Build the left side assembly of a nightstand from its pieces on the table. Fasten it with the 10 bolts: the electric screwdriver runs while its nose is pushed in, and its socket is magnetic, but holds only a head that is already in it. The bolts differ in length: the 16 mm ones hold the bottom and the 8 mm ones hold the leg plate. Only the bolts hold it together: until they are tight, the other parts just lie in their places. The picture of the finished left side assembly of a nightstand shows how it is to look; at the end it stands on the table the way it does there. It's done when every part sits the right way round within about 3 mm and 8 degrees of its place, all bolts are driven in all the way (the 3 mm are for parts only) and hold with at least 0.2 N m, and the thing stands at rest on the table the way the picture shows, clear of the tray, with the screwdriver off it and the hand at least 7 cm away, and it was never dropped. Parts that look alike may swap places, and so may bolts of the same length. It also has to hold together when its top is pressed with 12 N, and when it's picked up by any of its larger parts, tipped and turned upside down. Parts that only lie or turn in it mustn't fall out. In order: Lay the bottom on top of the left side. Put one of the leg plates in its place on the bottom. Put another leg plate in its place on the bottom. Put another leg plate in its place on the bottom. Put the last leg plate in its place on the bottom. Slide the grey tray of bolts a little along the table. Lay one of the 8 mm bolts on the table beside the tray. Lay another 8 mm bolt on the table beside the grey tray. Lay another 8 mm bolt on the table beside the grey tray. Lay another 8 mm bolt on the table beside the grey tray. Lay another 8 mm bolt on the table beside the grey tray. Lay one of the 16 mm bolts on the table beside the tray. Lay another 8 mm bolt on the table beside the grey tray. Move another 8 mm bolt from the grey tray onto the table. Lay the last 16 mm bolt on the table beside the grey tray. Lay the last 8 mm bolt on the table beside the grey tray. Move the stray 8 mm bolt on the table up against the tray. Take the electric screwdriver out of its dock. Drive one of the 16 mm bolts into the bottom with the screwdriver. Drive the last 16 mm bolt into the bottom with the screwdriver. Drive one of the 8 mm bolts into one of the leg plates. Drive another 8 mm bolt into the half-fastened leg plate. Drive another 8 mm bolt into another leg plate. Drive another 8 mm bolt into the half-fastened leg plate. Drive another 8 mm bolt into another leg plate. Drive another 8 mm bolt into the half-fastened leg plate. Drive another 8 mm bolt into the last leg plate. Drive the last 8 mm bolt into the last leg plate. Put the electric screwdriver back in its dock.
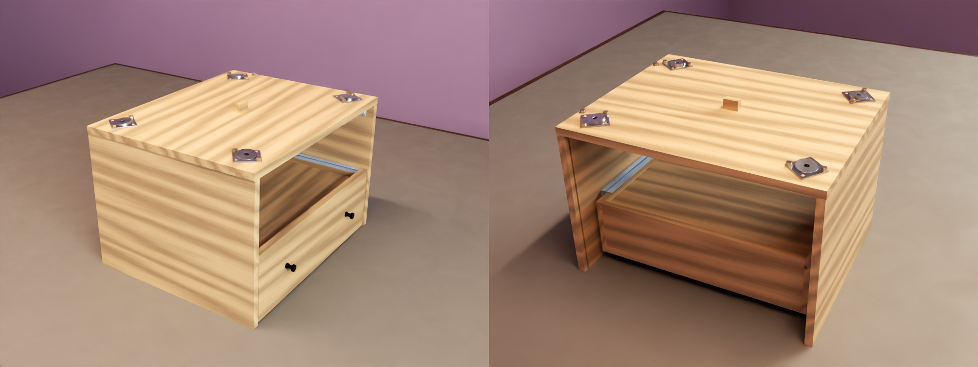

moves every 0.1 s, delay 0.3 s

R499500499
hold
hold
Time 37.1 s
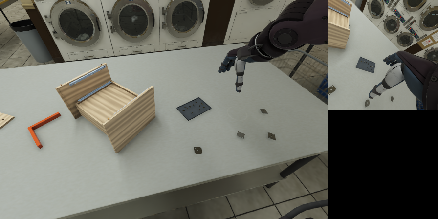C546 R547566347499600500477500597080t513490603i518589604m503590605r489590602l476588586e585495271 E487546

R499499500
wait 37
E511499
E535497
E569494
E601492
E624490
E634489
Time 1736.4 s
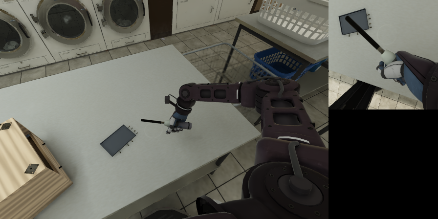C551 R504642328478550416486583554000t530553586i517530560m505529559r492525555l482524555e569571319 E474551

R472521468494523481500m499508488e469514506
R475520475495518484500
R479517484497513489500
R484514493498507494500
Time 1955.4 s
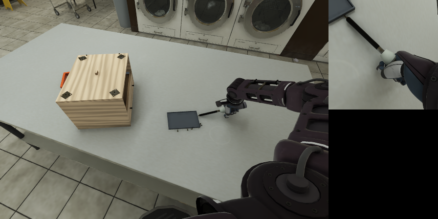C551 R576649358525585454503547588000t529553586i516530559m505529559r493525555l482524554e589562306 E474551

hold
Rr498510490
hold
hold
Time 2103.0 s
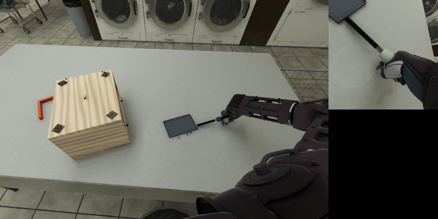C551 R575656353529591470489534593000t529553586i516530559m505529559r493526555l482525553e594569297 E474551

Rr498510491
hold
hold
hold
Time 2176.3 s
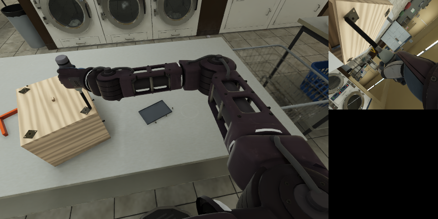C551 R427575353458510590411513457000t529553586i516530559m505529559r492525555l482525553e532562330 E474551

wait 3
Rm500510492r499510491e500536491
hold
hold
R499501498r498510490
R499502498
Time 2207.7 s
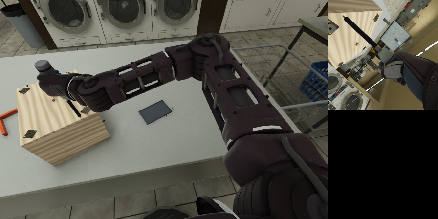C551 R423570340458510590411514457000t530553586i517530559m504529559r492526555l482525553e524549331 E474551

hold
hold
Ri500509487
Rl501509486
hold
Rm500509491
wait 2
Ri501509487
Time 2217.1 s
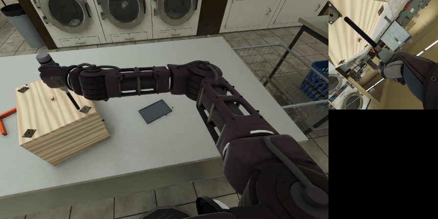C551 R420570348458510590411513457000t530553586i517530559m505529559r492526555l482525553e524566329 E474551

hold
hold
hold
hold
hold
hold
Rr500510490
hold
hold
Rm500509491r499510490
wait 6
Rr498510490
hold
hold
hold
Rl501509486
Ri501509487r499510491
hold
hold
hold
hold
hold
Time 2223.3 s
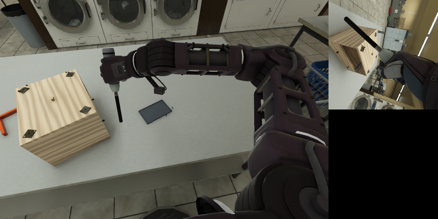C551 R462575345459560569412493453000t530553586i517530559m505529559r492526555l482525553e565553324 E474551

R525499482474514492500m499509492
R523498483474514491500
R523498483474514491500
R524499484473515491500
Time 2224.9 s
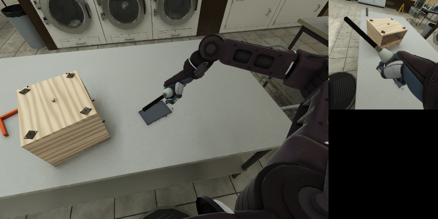C551 R507595333497588452411519541000t530553586i516530559m504529559r492526555l482525553e586552310 E474551

R519528509480520493500m500509491l501509486
R513527506482520492500
R507525501485522489500
R503523497488523486500
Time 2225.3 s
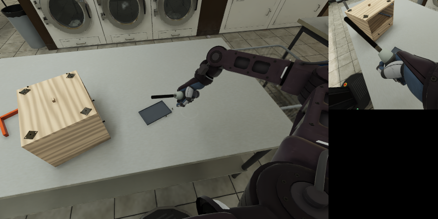C551 R517607338487569429428543555000t530553586i516530559m504529559r492526555l482525553e586555310 E474551

R499522493489523484500
R497521492489523484500
R496520492490523484500e498499503
R496520492490523484500
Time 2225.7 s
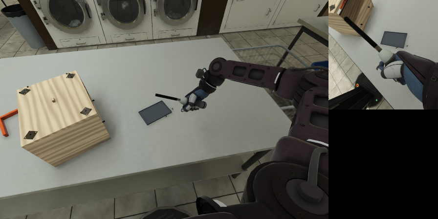C551 R520617339471554421455566561000t530553586i516530559m505529559r492526555l482525553e585558310 E474551

R495519492490523484500l500509486
R495519491489523484500
R496520492489523484500
R496521492489523484500
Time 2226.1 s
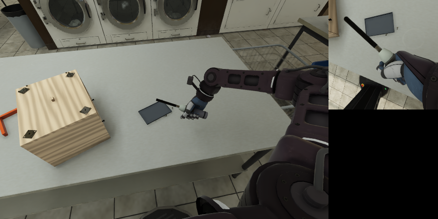C551 R519625336457549424493582557000t530553586i516530559m505529559r492526555l482525553e584557312 E474551

R496521492489523484500
R495520491489523485500
R494519494491520487500e488504509
R495518496493515489500
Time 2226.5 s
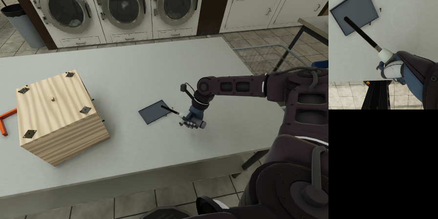C551 R517634334444549433529587539000t530553586i516530559m505529559r492526555l482525553e580560314 E474551

R495515501497508494500
R496513502l499508487
R498508502
R499502500
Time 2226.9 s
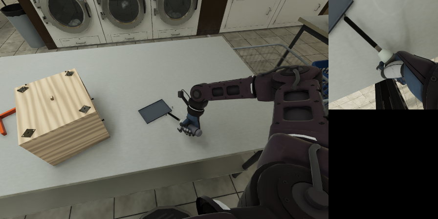C551 R515641332436551443553583514000t530553586i516530559m505529559r492526555l482525553e575560318 E474551

hold
hold
Rm501509491
hold
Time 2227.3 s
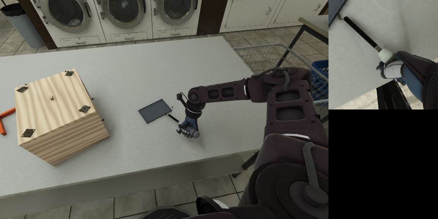C551 R514646333435552444555583513000t530553586i516530559m505529559r492526555l481525553e573563319 E474551

Rl500509486
Rm500509491
Rl501509486
hold
hold
Rm499509491
hold
hold
hold
hold
hold
hold
hold
Rl500509487
hold
hold
hold
hold
hold
hold
hold
hold
Rm500509491l499508487
hold
hold
hold
hold
hold
Rl500509487
hold
Rl501509486
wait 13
Rl500509487
R499499499
R495499496501501499500
R492500494
R494502496
R497503498
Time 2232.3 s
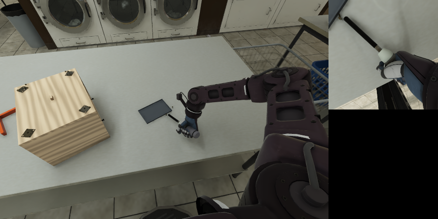C551 R513646333435552445555583513000t530553586i516530559m505529559r492526555l482525553e573563319 E474551

R499502499
R499500499
hold
Rl499508487
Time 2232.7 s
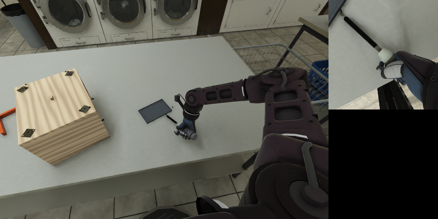C551 R511647331435552445555582513000t530553586i516530559m505529559r492526555l482525553e572563320 E474551

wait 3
R500500500
R500501500
R499502499l500509486
R499502499
R500499499l501509486
R500498499
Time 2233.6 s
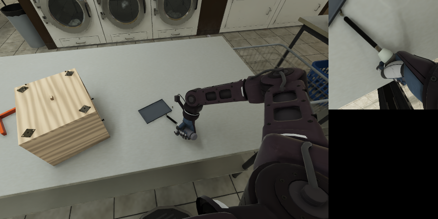C551 R511647332435552445555582513000t530553586i516530559m505529559r492526555l481525553e571564320 E474551

hold
hold
hold
hold
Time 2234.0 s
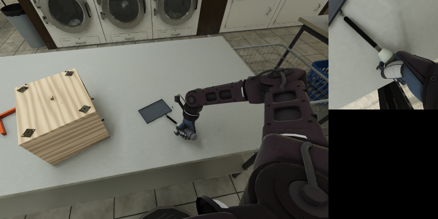C551 R511647332435553445555582513000t530553586i516530559m505529559r492526555l482525553e572564320 E474551

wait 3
Ri502509488
hold
R499499499m500510492
R497499499
R495499498500499500500
R493499498
R492499499i501509487m500509491
R494499501
R495499503
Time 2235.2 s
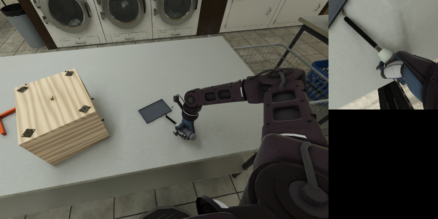C551 R510647331435552445555582514000t530553586i517530559m505529559r493526555l482525553e571564320 E474551

R496499504
R497499504i501509487l500509486
R499499503
R502499501
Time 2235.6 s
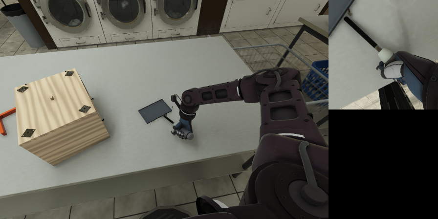C551 R508647332435552445555582513000t530553586i517530559m505529559r493526555l482525553e569564321 E474551

R503499500
hold
R502499499
R502499499l499508487
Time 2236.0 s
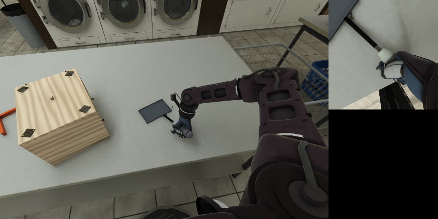C551 R508647334435552445555582513000t530553586i517530559m505529559r493526555l482525553e568564321 E474551

hold
R501500499
hold
R501499499
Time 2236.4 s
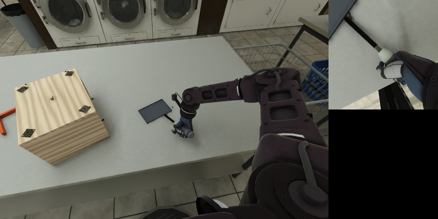C551 R509647334435552445555582513000t530553586i517530559m505529559r493526555l482525553e569564321 E474551

R501499499
R502499499
R502499500i500509487l501509486
Rm499509491
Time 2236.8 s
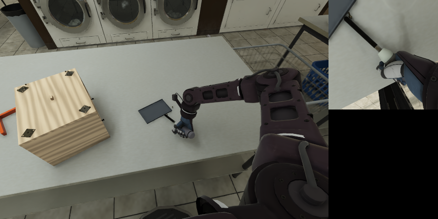C551 R509647334435552445555582514000t530553586i517530559m505529559r492526555l481525553e569564321 E474551

R501499500
R501499499
R501498497
R502497494i501509487
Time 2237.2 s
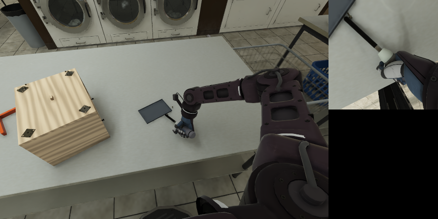C551 R510647334435552445555582514000t529553586i516530559m504529559r492526555l482525553e570564321 E474551

R503497493
R504497492
hold
R501498497
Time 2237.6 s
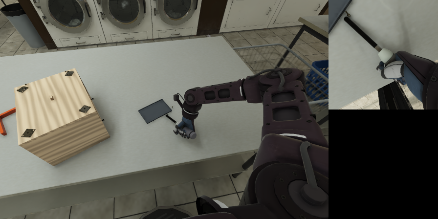C551 R511647332435552445555582513000t529553586i516530559m504529559r492526555l482525553e571564320 E474551

Rm500509491
hold
hold
hold
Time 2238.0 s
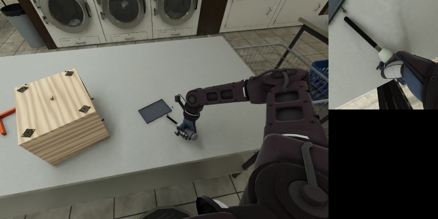C551 R512646331435552445555582513000t529553586i516530559m504529559r492526555l482525553e573563319 E474551

hold
R500497500r499510489
R501495501i502509486
R504496503l500508486
R507498504
R508499504r499510490
R506498504m500509491
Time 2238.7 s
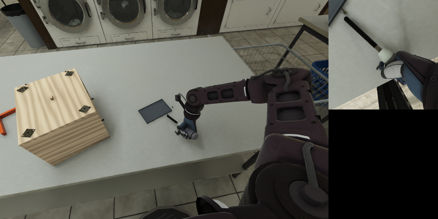C551 R512645331435552445555582513000t530553586i517530559m504529559r493525555l482525553e573563319 E474551

R503498503
R501499501l500509487
Ri501509486
hold
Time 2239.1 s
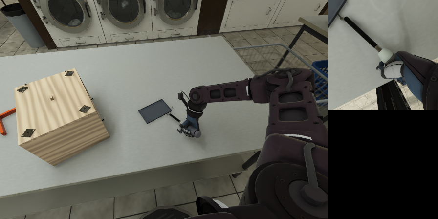C551 R515645333435552445555582513000t530553586i517530559m505529559r493525555l482525553e574563318 E474551

hold
hold
hold
hold
hold
hold
hold
hold
hold
Ri500509487
Rr499510491
hold
hold
hold
hold
hold
Ri501509486
hold
hold
Rr498510490
hold
hold
hold
Rr499510490
hold
hold
Ri502509487
hold
hold
hold
Rr499510490
hold
hold
Ri501509487
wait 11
Ri500509487
hold
hold
R497499497
R493500494
R493502494
R496505497
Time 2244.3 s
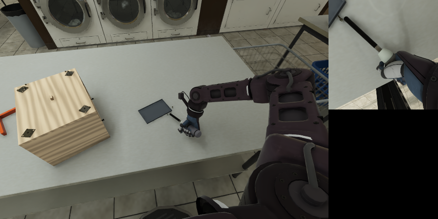C551 R515645334435552445555582513000t529553586i516530559m505529559r492526555l482525553e574563318 E474551

Ri501509487
hold
R499499499
hold
